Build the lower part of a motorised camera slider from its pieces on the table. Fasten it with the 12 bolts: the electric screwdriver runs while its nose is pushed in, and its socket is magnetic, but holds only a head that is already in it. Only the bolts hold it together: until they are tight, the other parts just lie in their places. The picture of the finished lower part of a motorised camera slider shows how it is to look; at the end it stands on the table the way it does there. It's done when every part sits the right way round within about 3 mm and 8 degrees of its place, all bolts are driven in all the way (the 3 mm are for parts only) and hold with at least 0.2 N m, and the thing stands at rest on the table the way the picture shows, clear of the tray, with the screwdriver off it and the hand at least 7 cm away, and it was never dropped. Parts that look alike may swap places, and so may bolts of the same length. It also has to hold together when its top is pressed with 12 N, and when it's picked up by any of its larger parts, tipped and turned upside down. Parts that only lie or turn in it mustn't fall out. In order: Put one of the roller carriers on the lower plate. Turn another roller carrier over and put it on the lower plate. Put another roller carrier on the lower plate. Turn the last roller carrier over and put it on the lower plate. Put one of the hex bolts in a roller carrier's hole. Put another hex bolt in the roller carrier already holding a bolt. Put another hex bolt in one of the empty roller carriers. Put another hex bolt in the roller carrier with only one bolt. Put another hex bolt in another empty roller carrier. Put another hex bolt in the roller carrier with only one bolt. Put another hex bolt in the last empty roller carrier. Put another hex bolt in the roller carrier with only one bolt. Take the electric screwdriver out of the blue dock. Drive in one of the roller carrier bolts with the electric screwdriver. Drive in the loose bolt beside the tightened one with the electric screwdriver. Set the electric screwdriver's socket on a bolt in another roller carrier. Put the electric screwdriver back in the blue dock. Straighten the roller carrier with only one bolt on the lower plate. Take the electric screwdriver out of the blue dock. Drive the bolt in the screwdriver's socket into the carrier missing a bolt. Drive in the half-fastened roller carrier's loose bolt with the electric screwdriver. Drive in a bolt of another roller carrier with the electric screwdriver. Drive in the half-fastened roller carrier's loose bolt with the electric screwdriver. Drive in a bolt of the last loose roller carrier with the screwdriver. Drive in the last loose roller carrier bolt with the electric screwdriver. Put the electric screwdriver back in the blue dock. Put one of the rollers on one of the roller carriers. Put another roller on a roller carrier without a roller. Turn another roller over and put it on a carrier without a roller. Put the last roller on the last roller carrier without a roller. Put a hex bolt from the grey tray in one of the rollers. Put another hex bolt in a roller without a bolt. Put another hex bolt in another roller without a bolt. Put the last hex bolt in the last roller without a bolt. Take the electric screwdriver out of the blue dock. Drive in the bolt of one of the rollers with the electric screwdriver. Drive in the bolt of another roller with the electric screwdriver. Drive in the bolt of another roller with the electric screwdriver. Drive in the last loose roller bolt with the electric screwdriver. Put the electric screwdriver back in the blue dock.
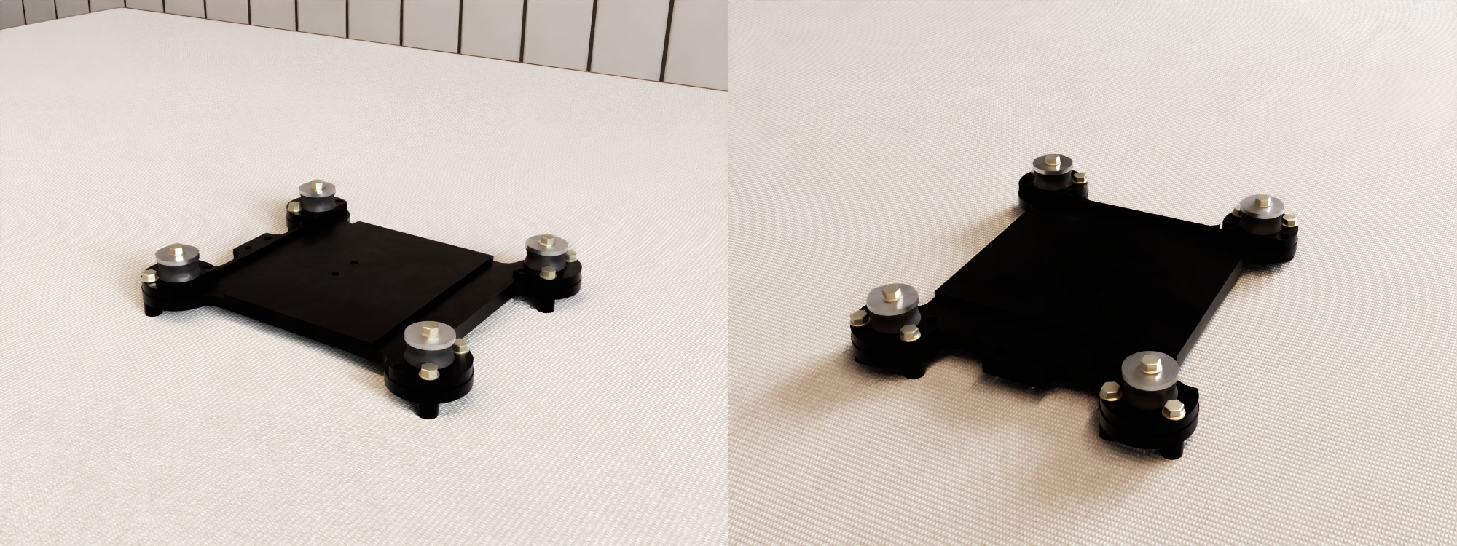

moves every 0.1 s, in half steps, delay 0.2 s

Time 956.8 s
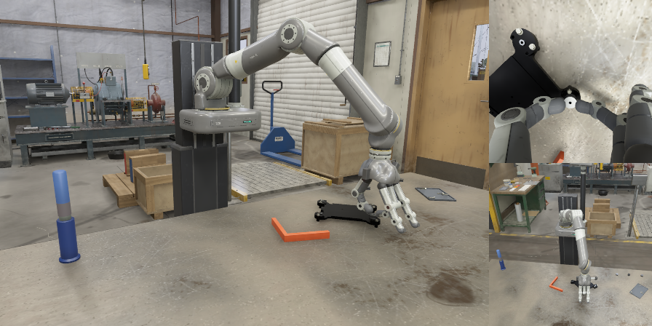C513 R599598508500600502556501417015t500480658i530613667m500518659r470609669e542464556

hold
hold
hold
hold
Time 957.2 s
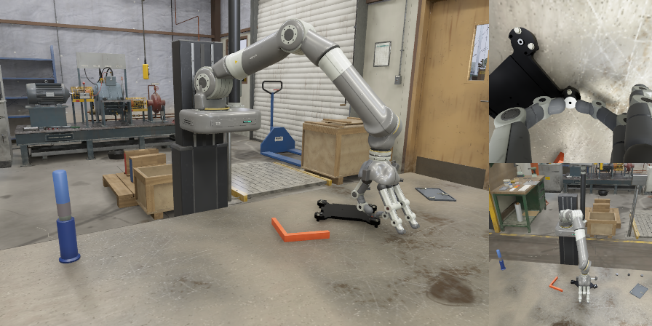C513 R599599508500600502556501417015t500480658i530613667m500518659r470609669e542465556

hold
hold
Ri500501499m500499499r500504498
Rt500501500i500501500m500499500r500501500
Rt500498500m500501500
